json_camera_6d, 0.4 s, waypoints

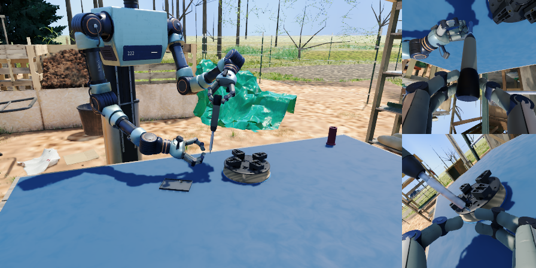R 16 77 1152, 98 16 13, -5 78 -62, 15, tips 0 -17 129, 12 15 131, -12 16 131. L 70 -139 1138, -34 82 -45, 91 16 -39, 26, tips 0 22 145, 12 -21 146, -12 -21 146. Base. Camera 1289, 0 -95 -32
{"right": {"position": [0.016, 0.077, 1.152], "rotation": [0.200, -0.603, -0.772, -0.048, 0.781, -0.622], "gripper": 0.015, "thumb": [0.000, -0.017, 0.129], "index": [0.012, 0.015, 0.131], "middle": [-0.012, 0.016, 0.131]}, "left": {"position": [0.070, -0.139, 1.138], "rotation": [0.252, 0.543, 0.801, 0.905, 0.161, -0.393], "gripper": 0.026, "thumb": [0.000, 0.022, 0.145], "index": [0.012, -0.021, 0.146], "middle": [-0.012, -0.021, 0.146]}, "base": [0.000, 0.000, 0.000]}

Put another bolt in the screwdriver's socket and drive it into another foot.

{"right": {"position": [0.019, 0.068, 1.159], "rotation": [0.258, -0.650, -0.715, 0.031, 0.745, -0.666], "gripper": 0.015, "thumb": [0.000, -0.017, 0.130], "index": [0.012, 0.016, 0.131], "middle": [-0.012, 0.016, 0.131]}, "left": {"position": [0.085, -0.139, 1.120], "rotation": [0.305, 0.495, 0.814, 0.888, 0.160, -0.430], "gripper": 0.011, "thumb": [0.000, 0.001, 0.136], "index": [0.012, -0.003, 0.139], "middle": [-0.012, -0.003, 0.139]}, "base": [0.000, 0.000, 0.000]}
